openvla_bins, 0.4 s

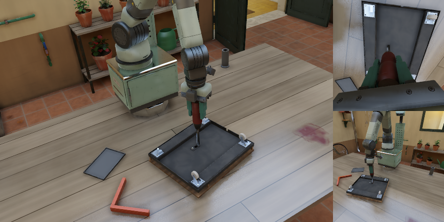R 111 8 1152, 9 81 58, 85 24 -46, 35. Camera 869, -9 -81 -58

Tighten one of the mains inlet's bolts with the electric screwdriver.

129 129 129 128 128 128 1
